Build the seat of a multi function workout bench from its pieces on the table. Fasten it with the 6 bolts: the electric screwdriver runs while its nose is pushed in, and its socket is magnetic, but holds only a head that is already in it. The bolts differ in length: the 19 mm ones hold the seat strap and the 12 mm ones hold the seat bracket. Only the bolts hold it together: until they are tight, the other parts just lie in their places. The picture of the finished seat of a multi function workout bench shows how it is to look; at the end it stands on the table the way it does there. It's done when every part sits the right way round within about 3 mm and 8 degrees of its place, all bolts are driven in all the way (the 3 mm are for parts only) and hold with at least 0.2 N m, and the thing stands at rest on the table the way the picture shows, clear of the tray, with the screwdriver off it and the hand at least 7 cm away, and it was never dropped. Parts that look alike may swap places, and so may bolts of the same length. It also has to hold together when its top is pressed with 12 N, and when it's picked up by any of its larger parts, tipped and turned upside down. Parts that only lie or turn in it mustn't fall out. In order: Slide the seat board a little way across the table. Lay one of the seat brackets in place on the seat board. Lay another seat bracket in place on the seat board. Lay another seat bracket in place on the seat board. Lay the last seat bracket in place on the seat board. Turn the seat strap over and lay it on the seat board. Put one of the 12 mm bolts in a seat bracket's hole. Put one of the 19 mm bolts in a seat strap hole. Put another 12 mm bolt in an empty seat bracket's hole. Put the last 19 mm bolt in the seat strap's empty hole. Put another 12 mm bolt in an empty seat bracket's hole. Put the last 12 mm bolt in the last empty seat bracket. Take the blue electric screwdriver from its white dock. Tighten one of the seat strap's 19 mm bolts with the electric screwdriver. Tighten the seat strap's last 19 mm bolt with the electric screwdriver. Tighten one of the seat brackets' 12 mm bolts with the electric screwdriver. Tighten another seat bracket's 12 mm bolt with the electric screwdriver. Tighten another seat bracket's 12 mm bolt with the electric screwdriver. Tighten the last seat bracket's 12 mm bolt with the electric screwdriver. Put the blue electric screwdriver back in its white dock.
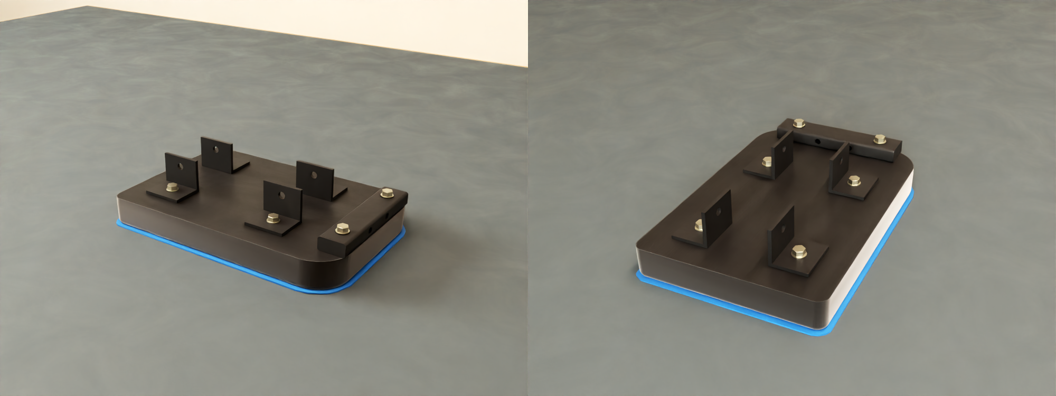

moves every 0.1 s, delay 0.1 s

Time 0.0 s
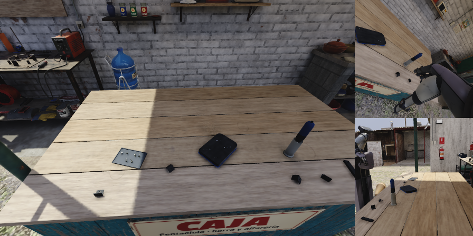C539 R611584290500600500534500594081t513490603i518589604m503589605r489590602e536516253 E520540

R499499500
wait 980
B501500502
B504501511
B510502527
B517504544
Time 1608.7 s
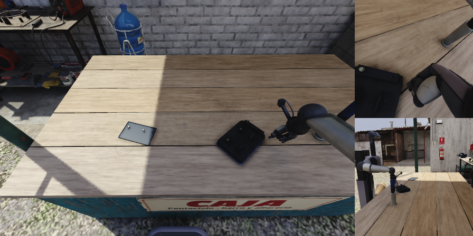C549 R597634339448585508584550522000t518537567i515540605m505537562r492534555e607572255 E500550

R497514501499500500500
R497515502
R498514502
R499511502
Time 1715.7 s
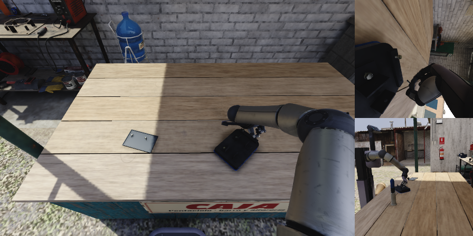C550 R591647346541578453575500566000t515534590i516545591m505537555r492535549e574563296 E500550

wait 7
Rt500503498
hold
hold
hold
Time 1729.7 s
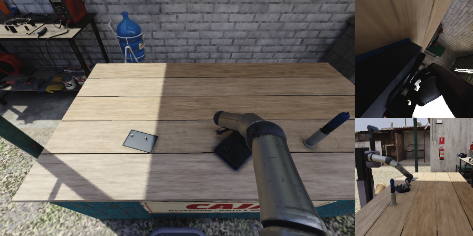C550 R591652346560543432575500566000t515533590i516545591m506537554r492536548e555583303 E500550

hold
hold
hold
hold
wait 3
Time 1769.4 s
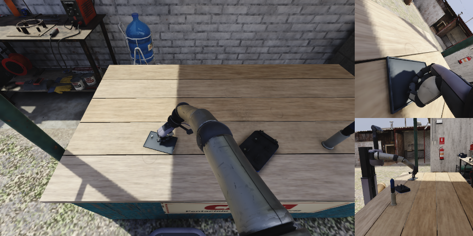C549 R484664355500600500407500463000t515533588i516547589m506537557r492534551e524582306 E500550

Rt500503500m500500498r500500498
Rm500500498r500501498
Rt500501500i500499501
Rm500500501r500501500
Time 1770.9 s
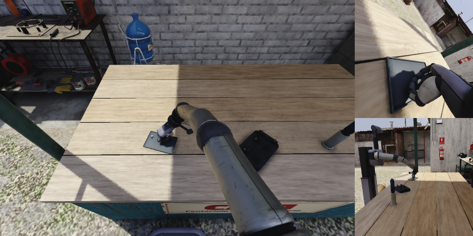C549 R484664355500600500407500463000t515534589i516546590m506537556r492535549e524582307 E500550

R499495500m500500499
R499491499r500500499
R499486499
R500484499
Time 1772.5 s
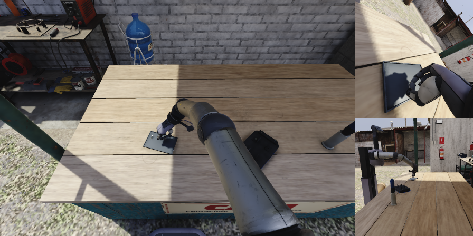C549 R484659355500600500407500463000t515534590i516546591m506537556r492535550e523575307 E500550

hold
Rr500500501
hold
hold
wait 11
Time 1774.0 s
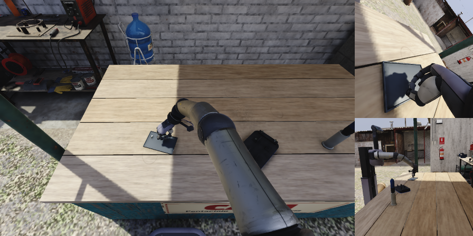C549 R484659355500600500407500463000t515534590i516546591m506537557r492535550e523575307 E500550

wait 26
R501494499
R504484498
R511471497502499501500
R520459494503498502500
R532454491505497502500
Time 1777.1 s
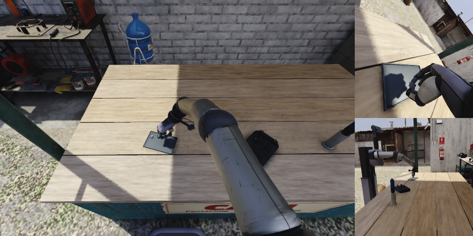C549 R486653355500600501407500463000t515534590i516546591m506537557r492535550e525565307 E500550

R541455487506496503500
R549462484508496503500
R555470482509495504500
R559478482509495504500
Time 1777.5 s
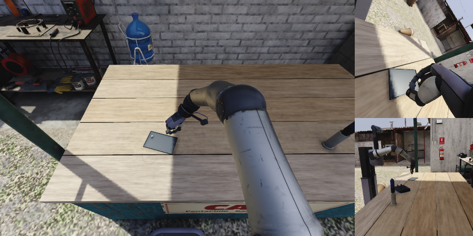C549 R500639351496600509409500459000t515534590i516546591m506537557r492535550e535546304 E500550

R561485482509494505500e535471486
R562489483509494505500
R562492483510494505500
R562494483510494505500
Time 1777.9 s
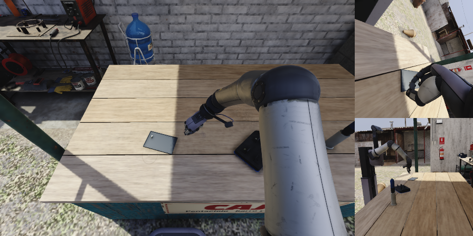C549 R517635347490598518411500454000t515534590i516546591m506537557r492535550e544539301 E500550

R562497481509494505500e538491487
R562499480509494505500
R561501480509495505500
R560503480509495506500e532503489
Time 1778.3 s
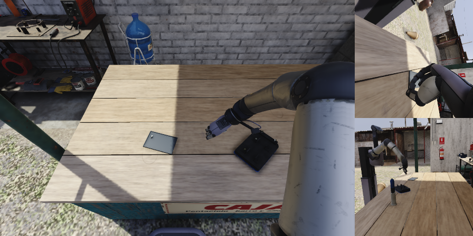C549 R540633341482594529415500447000t515534590i516546591m506537557r492535550e561535295 E500550

R559504481509495506500
R559506482509494506500
R559509483509494506500e530518494
R559513483509494506500
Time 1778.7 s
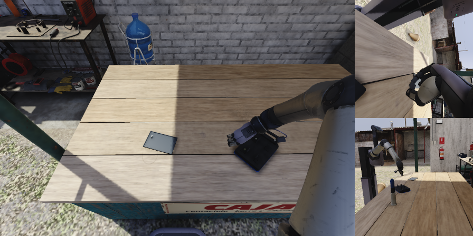C549 R557634336474590536418499443000t515534590i516546591m506537557r492535550e569537292 E500550

R558517483509495506500e527529498
R553521484508495506500
R547526487507496505500
R538528490505497504500
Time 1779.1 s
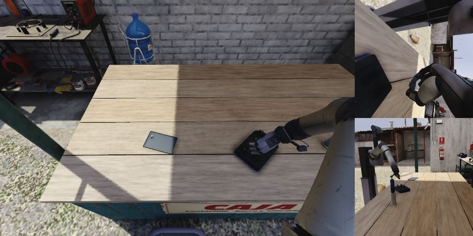C549 R578640331464583543422499437000t515534590i516546591m506537557r492535550e580549291 E500550

R528527493504498502500
R519522494
R510517496502499500500
R505513497
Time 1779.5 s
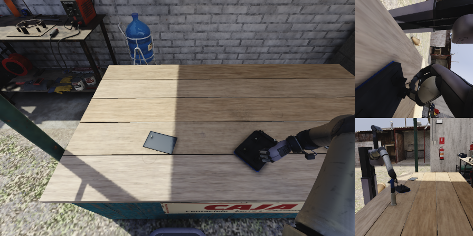C549 R587648329460580546424499435000t515534590i516546591m506537557r492535550e584558291 E500550

R502510498
R501508499
R500506499
hold
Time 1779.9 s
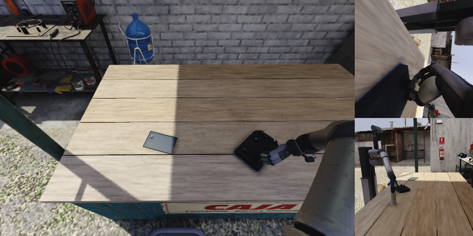C549 R589652328460579546424500435000t515534590i516546591m506537557r492535550e585562291 E500550

hold
R499500500
hold
R499500500500500501500
hold
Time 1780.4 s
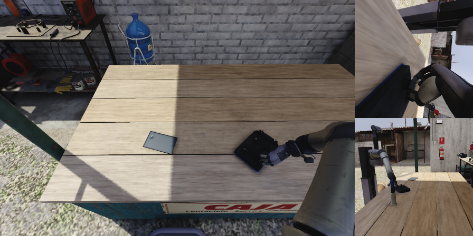C549 R589653328460579546424500435000t515534590i516546591m506537557r492535550e585563291 E500550

hold
hold
hold
hold
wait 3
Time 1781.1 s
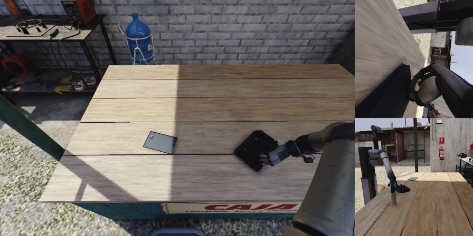C549 R589653328459579546424499435000t515534590i516545591m506537557r492535550e586563291 E500550

hold
hold
hold
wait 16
Rt501502499
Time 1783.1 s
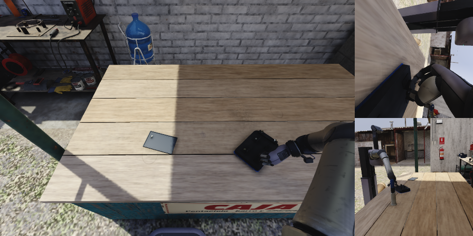C549 R589653328459579546424499435000t515534590i516545591m506537557r492535550e586563291 E500550

hold
hold
hold
hold
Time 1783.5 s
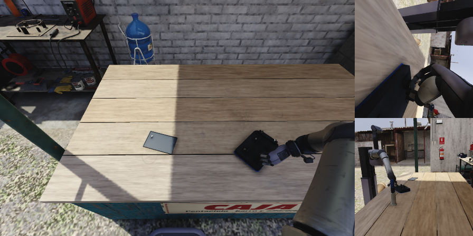C549 R589653328459579546424499435000t516534590i516545591m506537557r492535550e586563291 E500550

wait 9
Rt500501499
hold
hold
hold
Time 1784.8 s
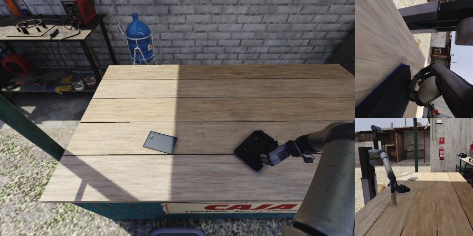C549 R589653328459579546424499435000t516534590i516545590m506537557r492535550e586563291 E500550

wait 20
Rt499502500
hold
hold
hold
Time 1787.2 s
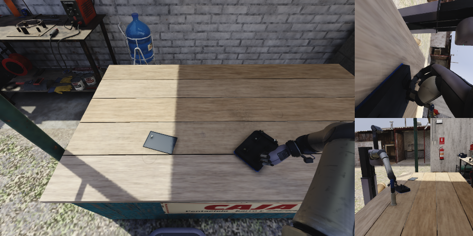C549 R589653328459579546424499435000t515534590i516545591m506537557r492535550e586563291 E500550

hold
hold
hold
hold
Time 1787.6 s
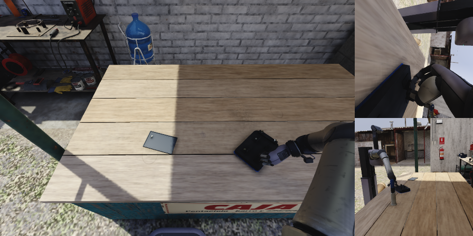C549 R589653328459579546424499435000t515534590i516545591m506537557r492535550e586563291 E500550

hold
Rt501502499
hold
hold
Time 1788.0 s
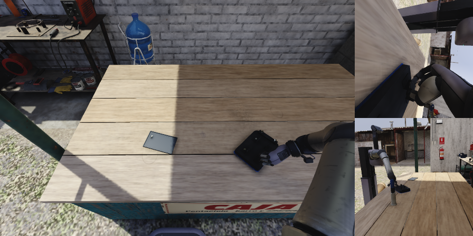C549 R589653328459579546424499435000t515534590i516545591m506537557r492535550e586563291 E500550

hold
hold
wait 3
Ri500498500
hold
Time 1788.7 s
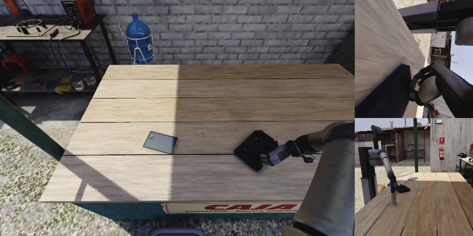C549 R589653328459579546424499435000t515534590i516545591m506537557r492535550e586563291 E500550

hold
hold
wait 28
R499499499501500500500t500503498i501497498
R499500499505500503500m500500499r500500499
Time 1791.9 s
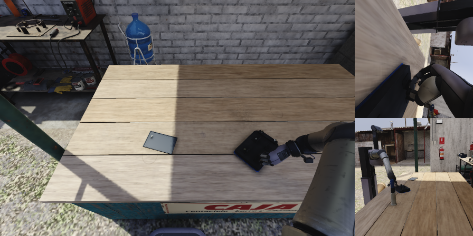C549 R589653328459579546424499435000t515534590i516545591m506537557r492535550e586563291 E500550

R497503498510500508500t500504497i501496498
R496505498513500511500m500500498r500500498
R496506497514500512500t500504498
R497504498513500510500
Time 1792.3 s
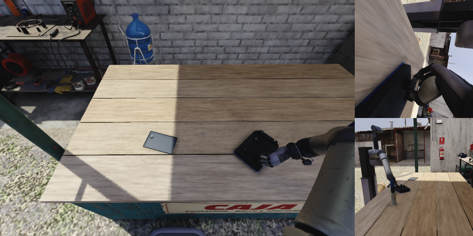C549 R588654328453570554424499435000t515534590i516545591m506537555r492535549e589567288 E500550

R497503498510500508500
R497502499508500506500
R498501500506500505500r500501500
R498501500505501504500
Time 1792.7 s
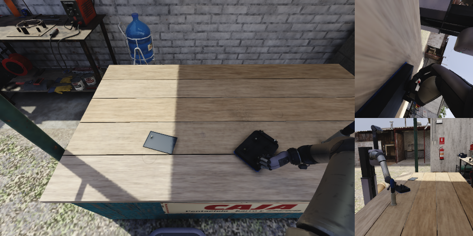C549 R587655328447559561425500434000t515534590i516545591m506537555r492535548e591571286 E500550

R498501499
R498501499502500502500
hold
hold
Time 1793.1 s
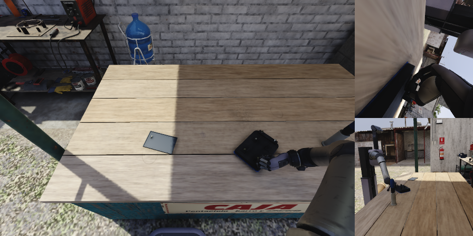C549 R586656328445555563424500435000t515534590i516545591m506537555r492536548e592572285 E500550

hold
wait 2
Rt501504498
hold
hold
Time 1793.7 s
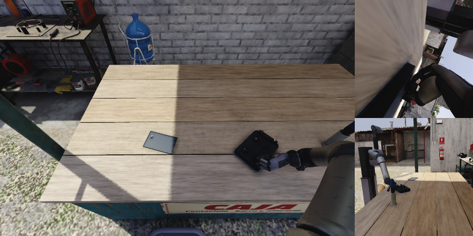C549 R586656328445554563424499435000t515534590i516545591m506537555r492536548e592573285 E500550

hold
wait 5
R500500499
hold
R500501499
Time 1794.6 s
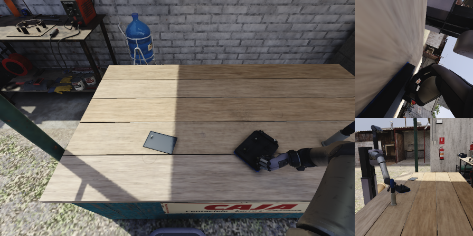C549 R586656328445554563424499435000t515534590i516545591m506537555r492536548e592573285 E500550

R500500500
hold
R499499501
R498499501501500501500
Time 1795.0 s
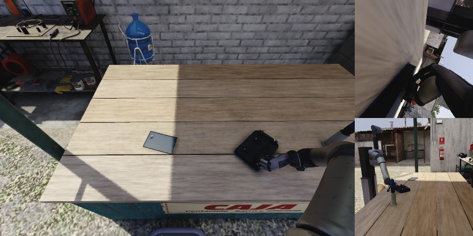C549 R587656328445554563424499435000t515534590i516545591m506537555r492536548e592574285 E500550

hold
R498500501
R499500501501500500500
hold
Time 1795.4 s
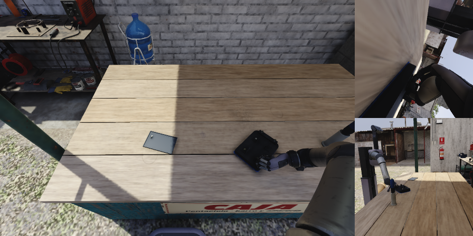C549 R586656328444553564424499435000t515534590i516545591m506537555r492536548e592574285 E500550

R499500500
hold
R499500499
hold
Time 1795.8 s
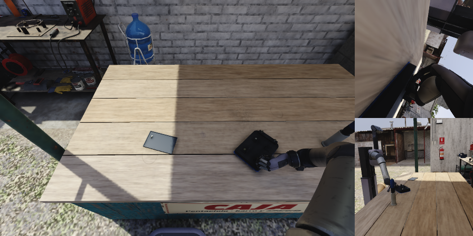C549 R586656328444553564424500434000t515534590i516545591m506537555r492536548e592574286 E500550

hold
hold
hold
hold
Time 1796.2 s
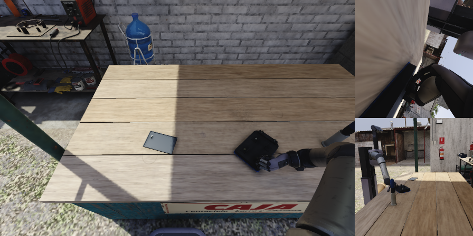C549 R586656328444553564424500434000t515534590i516545591m506537555r492536548e592574285 E500550

hold
hold
hold
hold
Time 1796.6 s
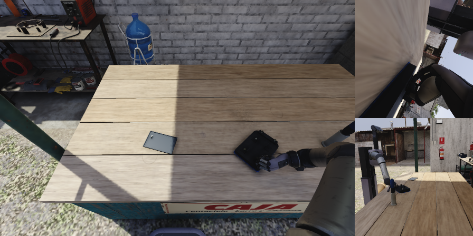C549 R586656328444553564424500434000t515534590i516545591m506537555r492536548e592574285 E500550

hold
hold
hold
hold
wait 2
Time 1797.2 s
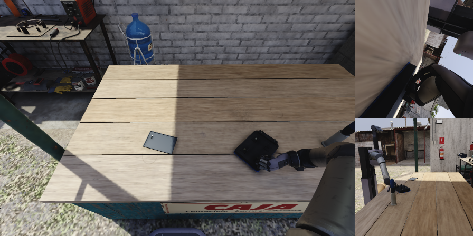C549 R586656328444553564424500434000t515534590i516545591m506537555r492536548e592574285 E500550

hold
hold
Ri500497498
hold
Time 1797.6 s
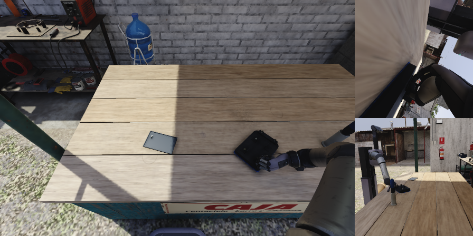C549 R586656328444553564424500434000t515534590i516545591m506537555r492536548e592574285 E500550

hold
hold
hold
hold
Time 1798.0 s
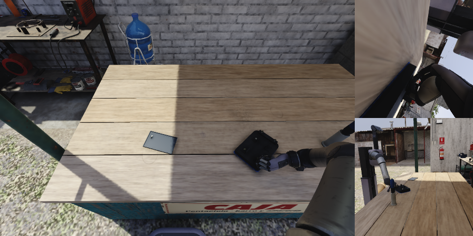C549 R586656328444553564424500434000t515534590i516545591m506537555r492536548e592574285 E500550

hold
hold
Rt502504498
hold
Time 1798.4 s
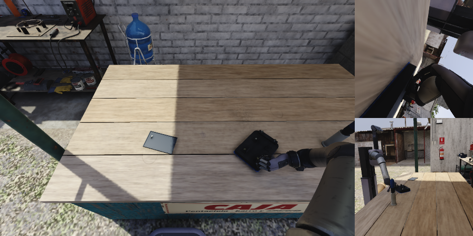C549 R586656328444553564424500434000t515534590i516545591m506537555r492536548e592574285 E500550

hold
hold
hold
hold
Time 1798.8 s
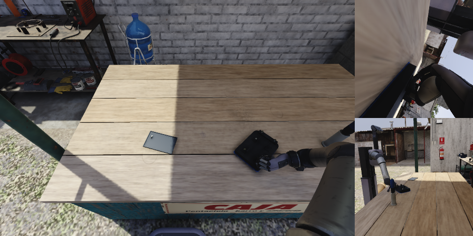C549 R586656328444553564424500434000t515534590i516545591m506537555r492536548e592574285 E500550

hold
hold
hold
hold
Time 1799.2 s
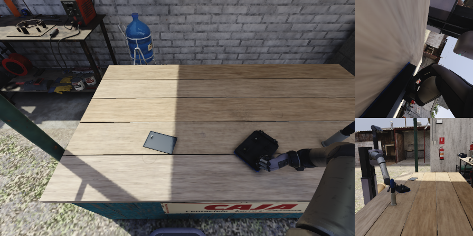C549 R586656328444553564424500434000t515534590i516545591m506537555r492536548e592574285 E500550

hold
hold
hold
hold
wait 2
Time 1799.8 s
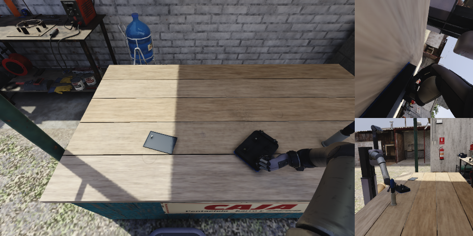C549 R586656328444553564424500434000t515534590i516545591m506537555r492536548e592574285 E500550

hold
hold
hold
hold
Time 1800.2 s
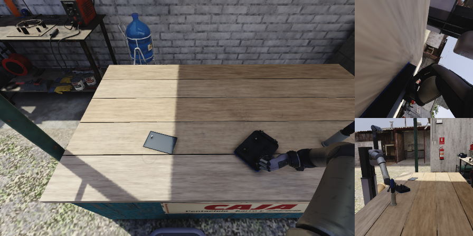C549 R586656328444553564424500434000t515534590i516545591m506537555r492536548e592574285 E500550

hold
hold
hold
hold
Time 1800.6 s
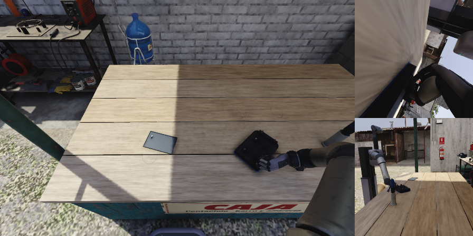C549 R586656328444553564424500434000t515534590i516545591m506537555r492536548e592574285 E500550

hold
hold
hold
hold
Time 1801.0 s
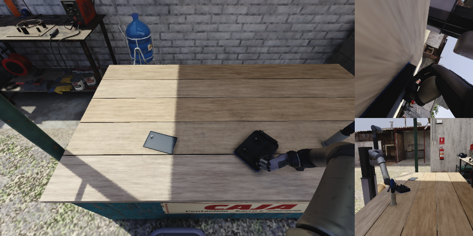C549 R586656328444553564424500434000t515534590i516545591m506537555r492536548e592574285 E500550

hold
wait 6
Rt501504498
Rt501503498i500498499
R499499500499500499500m500500501r500499501
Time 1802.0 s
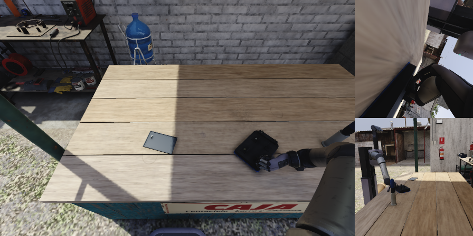C549 R586656328444553564424500434000t515534590i516545591m506537555r492536548e592574285 E500550

Rt501502499
R500500499i500499500m500500502r500499502
R500500498499500499500
hold
